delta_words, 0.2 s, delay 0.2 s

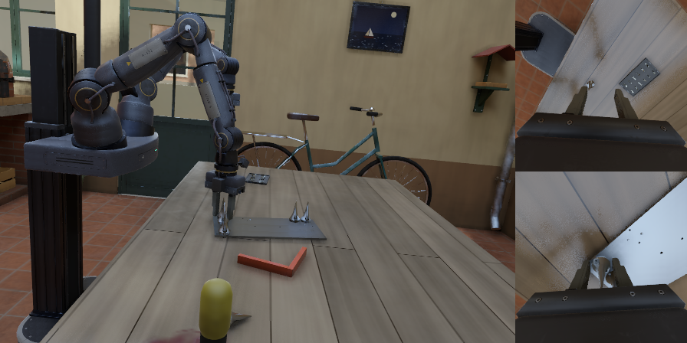R -67 393 1076, 0 100 0, 87 0 -49, 39. L -123 180 1555, -1 100 0, 88 1 48, 48. Base. Camera 415, 2 23 97, 100 -9 0

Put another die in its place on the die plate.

R right 1 up 46 away 1 tipaway 0 L right 2 down 52 near 34 ccw 14 open 4 B500500500
